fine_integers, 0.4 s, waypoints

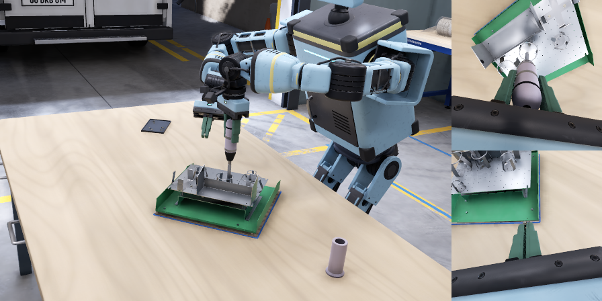R 490 -145 889, 43 62 -66, 83 -56 2, 2. L 543 142 996, -2 1 -100, 1 -100 -1, 36. Base. Camera 1226 1378 1546, -44 -81 -39, -89 45 6
49010,-14518,88948,-22610,-12136,-10322,164,54289,14162,99634,-31361,-142,302,3581,0,0,0

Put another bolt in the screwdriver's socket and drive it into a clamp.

48990,-14513,88956,-22609,-12138,-10322,0,54315,14034,99422,-31381,-141,254,0,0,-4,0
